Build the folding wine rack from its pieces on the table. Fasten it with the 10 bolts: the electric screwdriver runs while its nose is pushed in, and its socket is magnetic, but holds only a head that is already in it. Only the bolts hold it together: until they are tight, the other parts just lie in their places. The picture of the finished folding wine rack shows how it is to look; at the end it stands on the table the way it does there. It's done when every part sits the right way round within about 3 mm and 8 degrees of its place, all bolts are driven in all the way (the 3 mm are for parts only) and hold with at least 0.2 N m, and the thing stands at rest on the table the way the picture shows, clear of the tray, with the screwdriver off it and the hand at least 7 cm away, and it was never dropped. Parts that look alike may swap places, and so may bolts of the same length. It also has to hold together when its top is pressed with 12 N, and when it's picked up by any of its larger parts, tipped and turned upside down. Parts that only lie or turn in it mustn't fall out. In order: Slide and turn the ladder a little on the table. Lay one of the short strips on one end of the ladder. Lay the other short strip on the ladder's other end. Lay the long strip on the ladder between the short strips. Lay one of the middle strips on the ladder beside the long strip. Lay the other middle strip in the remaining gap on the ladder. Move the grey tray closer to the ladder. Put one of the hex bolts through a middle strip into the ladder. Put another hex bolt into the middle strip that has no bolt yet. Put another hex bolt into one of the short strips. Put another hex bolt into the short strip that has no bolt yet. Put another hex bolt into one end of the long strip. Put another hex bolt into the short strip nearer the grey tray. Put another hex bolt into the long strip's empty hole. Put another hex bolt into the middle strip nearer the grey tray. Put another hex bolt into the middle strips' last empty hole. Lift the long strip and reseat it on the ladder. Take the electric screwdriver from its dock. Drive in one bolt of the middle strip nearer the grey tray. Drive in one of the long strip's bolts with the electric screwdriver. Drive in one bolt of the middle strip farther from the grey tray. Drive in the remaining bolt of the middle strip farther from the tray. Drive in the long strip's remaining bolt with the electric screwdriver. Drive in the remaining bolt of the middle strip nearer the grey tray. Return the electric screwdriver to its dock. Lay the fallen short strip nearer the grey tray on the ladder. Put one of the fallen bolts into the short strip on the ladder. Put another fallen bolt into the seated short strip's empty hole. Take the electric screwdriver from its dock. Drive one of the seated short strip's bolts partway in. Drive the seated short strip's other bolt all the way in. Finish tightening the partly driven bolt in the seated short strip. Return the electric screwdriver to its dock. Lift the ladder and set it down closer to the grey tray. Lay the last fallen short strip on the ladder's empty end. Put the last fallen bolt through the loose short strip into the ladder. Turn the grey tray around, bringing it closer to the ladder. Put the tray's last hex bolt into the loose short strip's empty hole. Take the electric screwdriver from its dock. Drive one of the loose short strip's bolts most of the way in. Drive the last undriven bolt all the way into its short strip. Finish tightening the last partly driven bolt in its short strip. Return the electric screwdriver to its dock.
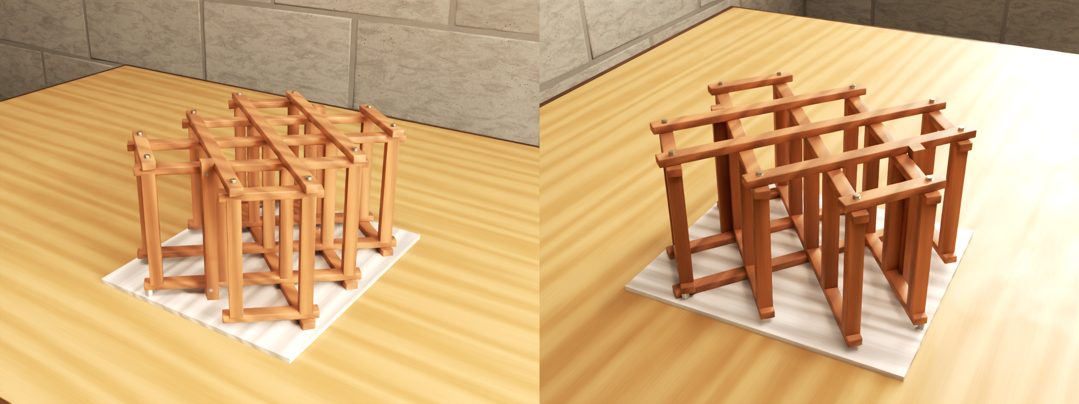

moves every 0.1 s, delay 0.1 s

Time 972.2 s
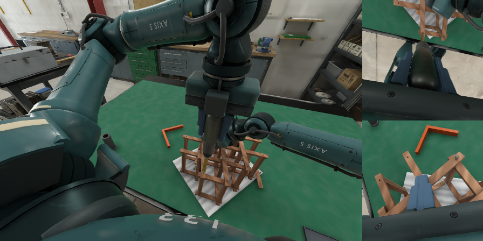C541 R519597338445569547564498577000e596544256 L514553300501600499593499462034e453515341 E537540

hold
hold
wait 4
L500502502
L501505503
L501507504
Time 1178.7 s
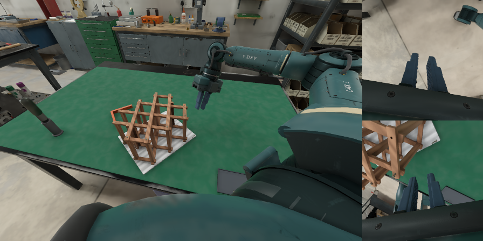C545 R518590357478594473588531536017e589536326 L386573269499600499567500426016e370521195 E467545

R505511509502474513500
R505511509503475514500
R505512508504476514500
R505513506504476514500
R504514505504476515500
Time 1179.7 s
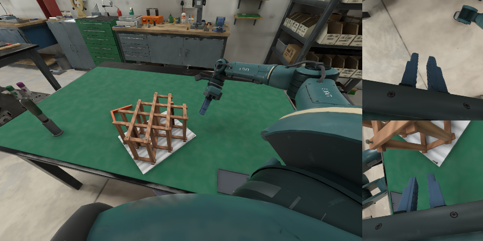C545 R523605364461581456499547588017e584544329 L386573269499600500567500426016e370521195 E467545

R501515502507478518500
R501515503507479518500
R502516503507480519500
R502516503507480519500
R501515503508480519500
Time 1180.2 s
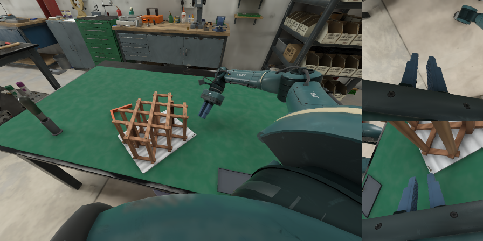C545 R524611366453573450456530585017e580548331 L386571269499600500567500426016e371521195 E467545

R500515502508481519500
R500516500507483518500
R498518497506487514500
R495519494503493507500
R493519492
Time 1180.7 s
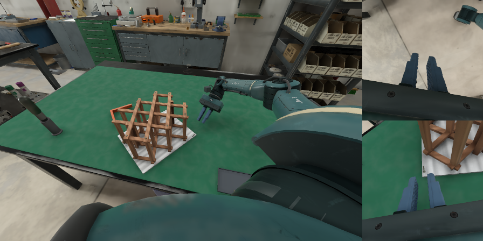C545 R524621366448564443426499567017e573556333 L386571269499600499567500426016e370521195 E467545

R492517491
R494514492
R496509495
R498505498
hold
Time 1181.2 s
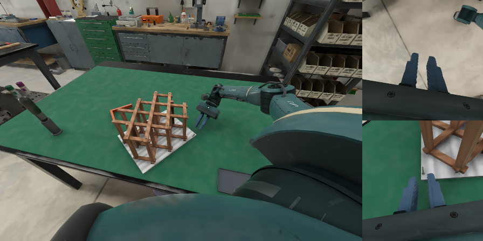C545 R521628363448564443425499566017e572560332 L386571269499600499567500426016e370521195 E467545

R500500500
hold
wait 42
R500500500500500500494
R499500499
R498501498
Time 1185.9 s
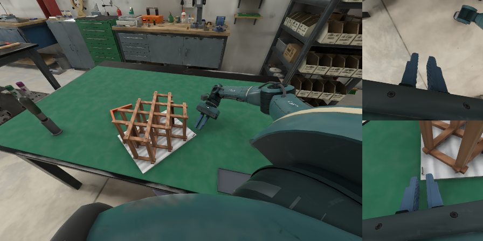C545 R521629363448564443425499566011e572560332 L386571269499600499567500426016e371521195 E467545

R496502495501501500500
R493503491
R492504490500501500500
R492506490
R494507493
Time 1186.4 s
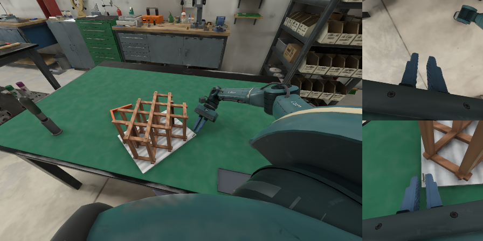C545 R518630359448564444426498567011e574560331 L386571269499600500567500426016e370521195 E467545

R496507495
R498505498
hold
R500501500
hold
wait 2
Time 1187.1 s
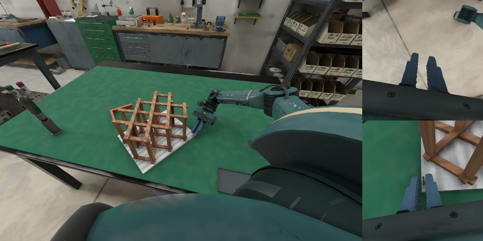C545 R516633357447564444426498567011e574561331 L386571269499600499567500426016e371521195 E467545

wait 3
R500501500
R500503500
R500504500
R500503500
R500502500
R500502500
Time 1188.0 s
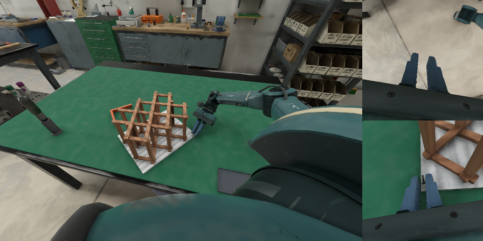C545 R516634357447564444426498567011e573562331 L386571269499600499567500426016e371521195 E467545

R500502500
R500502500
R500500500
hold
hold
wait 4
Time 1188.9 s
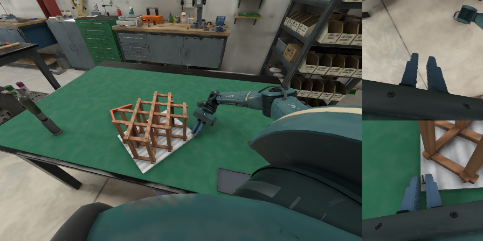C545 R516634357447564444426498567011e573562331 L386571269499600499567500426016e371521195 E467545

hold
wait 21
R500500500500500500488
hold
hold
hold
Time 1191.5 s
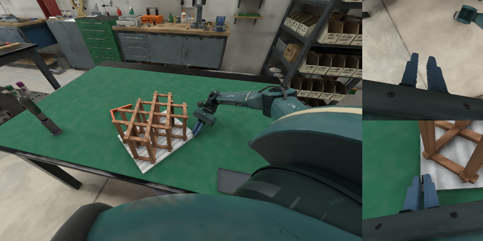C545 R516634357447564444426498567006e573562331 L386571269499600499567500426016e371521195 E467545

hold
hold
hold
hold
hold
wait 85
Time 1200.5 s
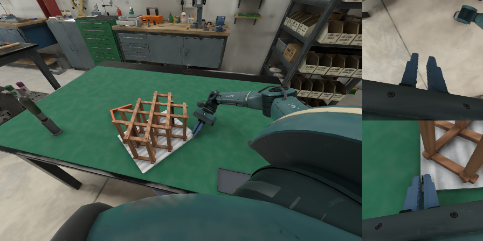C545 R516634357447564444426498567006e573562331 L386571269499600499567500426016e371521195 E467545

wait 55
R501499501
R502497503
R506494507
R511490512
R514487516
R514485517
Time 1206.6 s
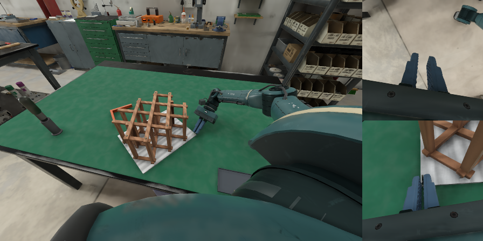C545 R518632359447564444426498567006e573561331 L386571269499600500567500426016e371521195 E467545

R511485514498504497500
R507486510495511491500
R503486506492517487500
R500486503490520485500
R498485501489522484500
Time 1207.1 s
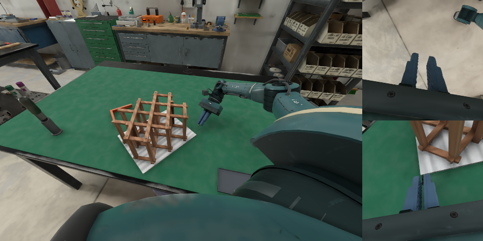C545 R524624366447566447437511577006e574557332 L386571269499600499567500426016e370521195 E467545

R497486501488523484500
R497486501488523485500
R497486501488523485500
R497485501489523486500
R497485500488523486500
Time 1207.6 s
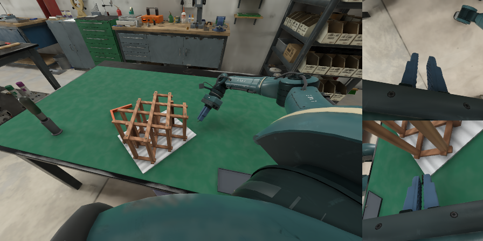C545 R522616367446571455479541589006e581551330 L386571269499600499567500426016e371521195 E467545

R497486501488524486500
R497486501488524487500
R497486501488524488500
R497485501488524488500e507488497
R497486501488524488500
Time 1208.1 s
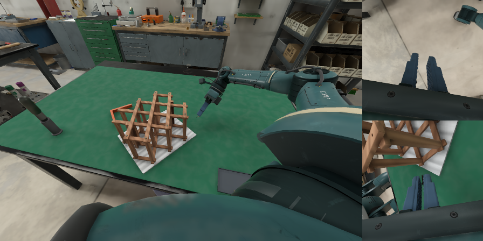C545 R520609367446575461524558578006e586546327 L386571269499600499567500426016e371521195 E467545

R498485501488524488500
R498486501488524489500
R498486501488525490500
R498486501488526490500
R497486501488525491500
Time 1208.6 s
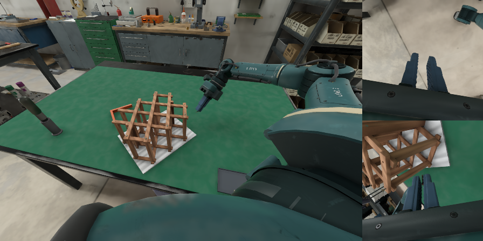C545 R518601367447578468564562545006e590542325 L386571269499600499567500426016e370521195 E467545

R497486501488525491500
R497486501488525491500
R498486501487526492500
R498485501487526493500
R497485501488526493500
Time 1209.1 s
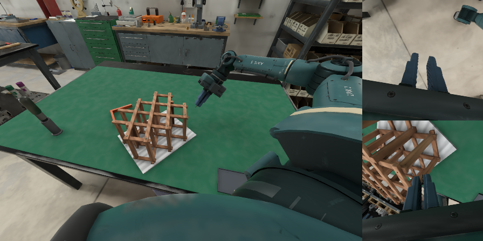C545 R516593368447581476585552490006e592539323 L386571269499600499567500426016e371521195 E467545

R496485501488526493500
R496486501488527494500
R496487501487527495500
R493489500487526495500
R490491500488526495500
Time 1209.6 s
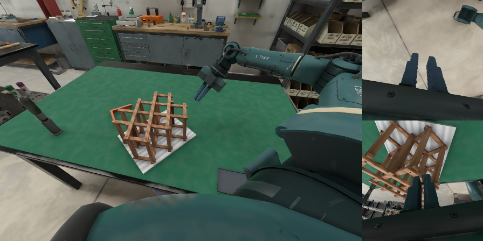C545 R514585369446583484573535441006e595537321 L386571269499600499567500426016e370521195 E467545

R487494500488526496500e498494502
R487495501488527497500 Le500501500
R487496501488527497500e496495503
R486496500488527497500
R486495500488526498500
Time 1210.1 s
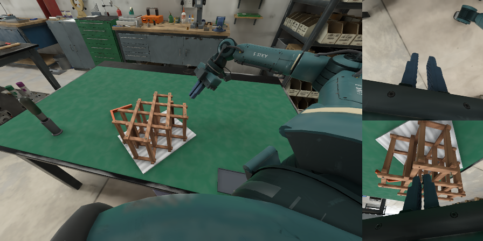C545 R508582370446584490541516410006e593536322 L386572269499600499567500426016e370521195 E467545

R489501500489524498500
R492504501493517499500
R496509500497508500500
R499512500
R500513500
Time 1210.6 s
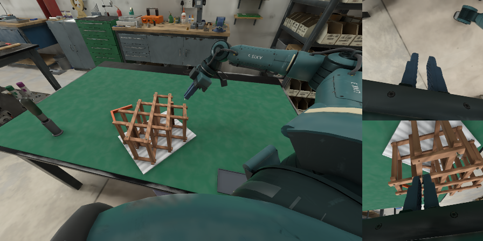C545 R503584371446584497503499400006e592536324 L386573269499600499567500426016e370521195 E467545

R500510500
R500507500
hold
hold
R500500500
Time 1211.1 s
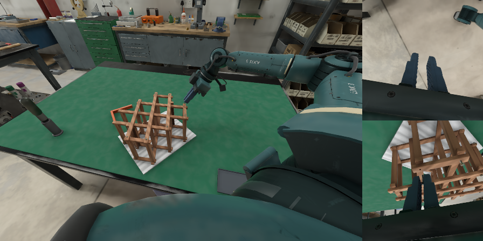C545 R503589371446584497503498400006e592537324 L386573269499600500567500426016e370521195 E467545

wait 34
R500501500
R500503501
R500505501
R501505501
R501505501501500501500
R500504501
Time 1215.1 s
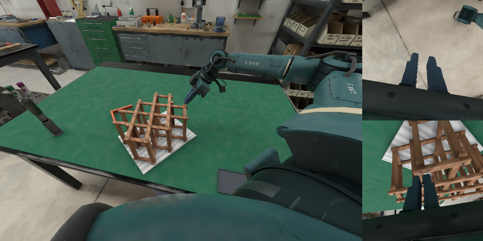C545 R503590371446584497503499400006e592537324 L386573269499600499567500426016e370521195 E467545

R500503500
R500502500
R500502500
R500502500
R500502500
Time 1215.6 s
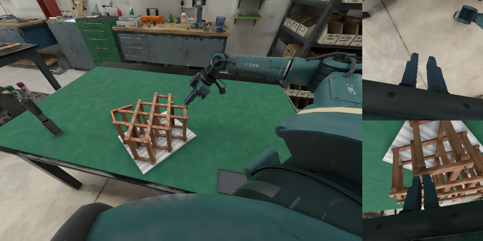C545 R503592372445584498503499400006e592538324 L386573269499600499567500426016e370521195 E467545

R500502500
R500502500
R500502500
R500502500
R500502500
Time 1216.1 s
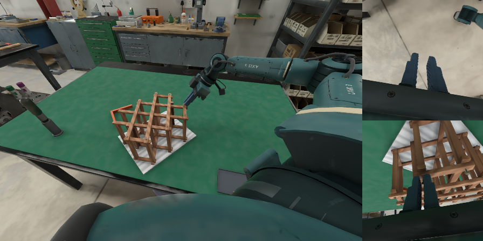C545 R503593372446584498503499400006e592538324 L386573269499600499567500426016e370521195 E467545

R500502500
R500502500
R500502500
R500502500
hold
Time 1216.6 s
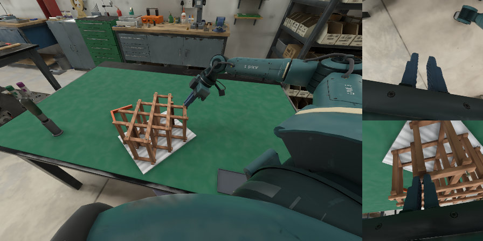C545 R503594372445584498503499400006e592538324 L386573269499600499567500426016e370521195 E467545

hold
hold
hold
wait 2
R500501500499500499514
R500501500499500499510
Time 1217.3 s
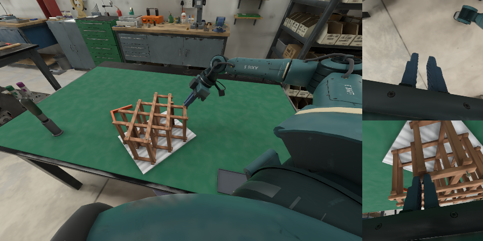C545 R503594372445584498503500400006e592538324 L386573269499600499567500426016e370521195 E467545

R500501500500500500500
hold
R500499500
hold
hold
hold
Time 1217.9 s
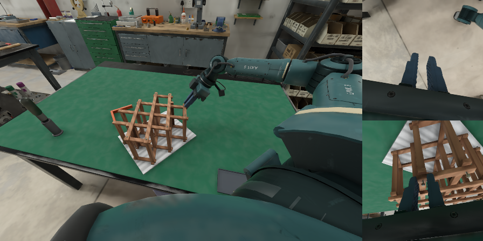C545 R503594371446584497503499400016e592538324 L386573269499600499567500426016e370521195 E467545

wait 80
R500499500
R501497500
R502494500
R505488500
R509481499
R512477497500500499500
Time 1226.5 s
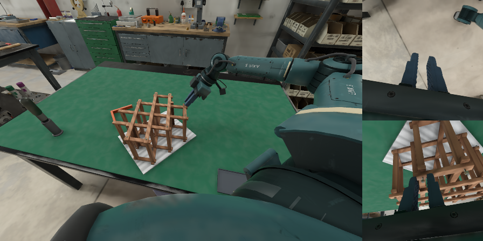C545 R504593371446584498503499400016e592538323 L386573269499600499567500426016e370521195 E467545

R514477493501498497500
R518480488504493488500
R522485483506488479500
R525486480506485475500
R525487479505485475500
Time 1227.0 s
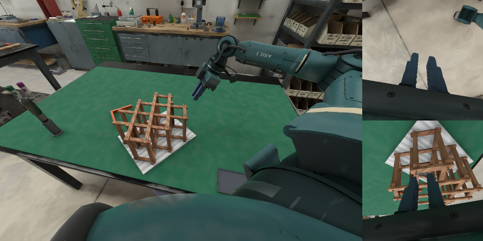C545 R512581366460592498513503401016e595535321 L386572269499600499567500426016e370521195 E467545

R524487480504486476500
R521489483502487479500
R514492488501491485500
R508495493500494491500
R504498497
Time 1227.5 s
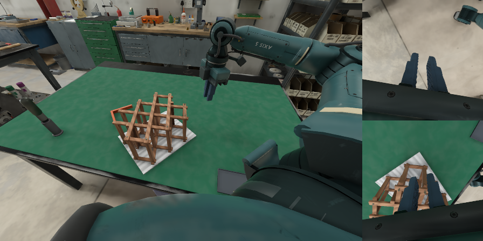C545 R523575357497600498536499407016e593532323 L386573269499600499567500426016e370521195 E467545

hold
R500500500500500499500
R500500500
hold
hold
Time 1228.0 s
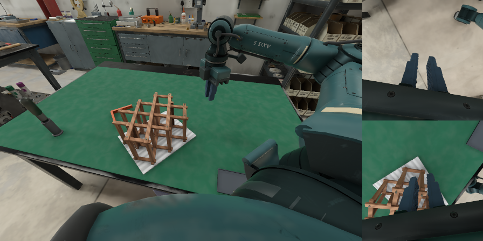C545 R524575356501600498538498408016e592532323 L386573269499600499567500426016e370521195 E467545

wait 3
B501502496
B504507488
B507513477
B511519466
B514524456
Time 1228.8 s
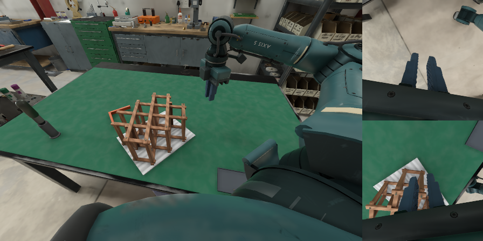C545 R524575356501600498538498408016e592532323 L386572269499600500567500426016e370521195 E467545

B517529448
R499500500 B519532442
B521534438
B521534437
B521534437
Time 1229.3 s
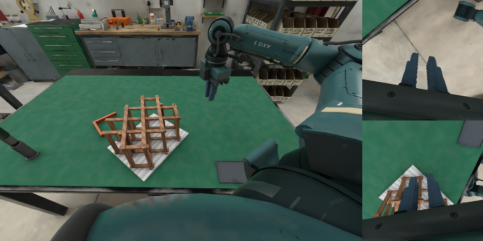C545 R524575356501600498538498408016e592532321 L386572269499600499567500426016e368521198 E467545

B520533438
B519531442
B517528449
B514524457
B511518466
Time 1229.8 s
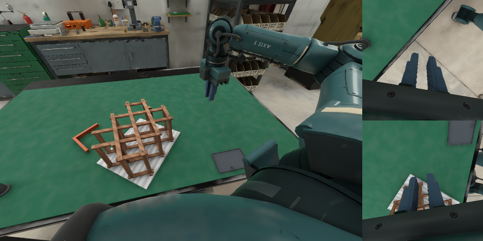C545 R524575356501600498538498408016e592532323 L386573269499600499567500426016e370521195 E467545

B507512477
B504506488
hold
hold
hold
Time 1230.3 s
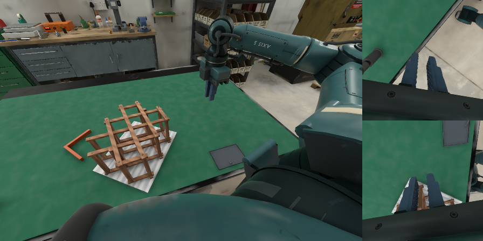C545 R524575356501600498538498408016e592532323 L386573269499600499567500426016e370521195 E467545

hold
hold
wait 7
E506500
E525498
E555494
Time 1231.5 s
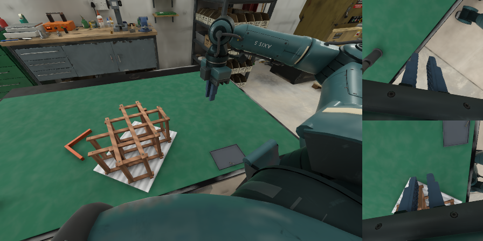C545 R526575355501600498537498407016e593532322 L387573270499600500566500425016e370521197 E468545

E589490
E618487
E639485
E649485
E644485
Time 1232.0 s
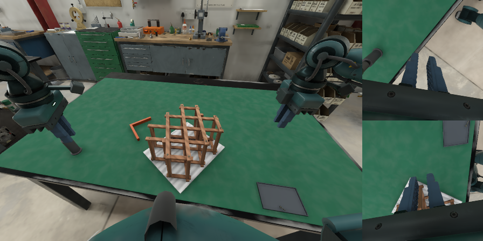C542 R586576322500600498484498401016e627533259 L423574320499600500519500402016e371523265 E499542

E628487
E600489
E565493
hold
hold
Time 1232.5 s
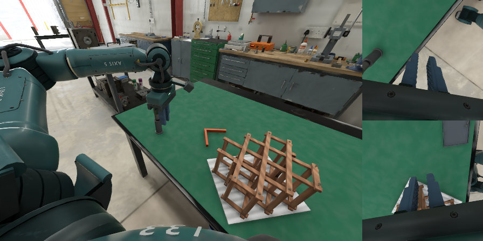C539 R624577258499600498433498426016e623534182 L486575345499600501462500407016e412524327 E532538

hold
hold
hold
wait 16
L500499502500500500540
L498496505500501500540
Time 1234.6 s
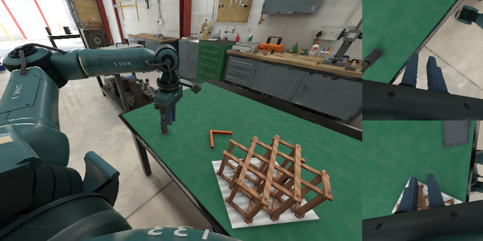C538 R624577254499600498431498428016e622534179 L489575345499600501460500409017e415524330 E534538

L496492513500503500540
L493486524500506500539
L490483535500508500500
L488487542500509500500
L487492547500510500500
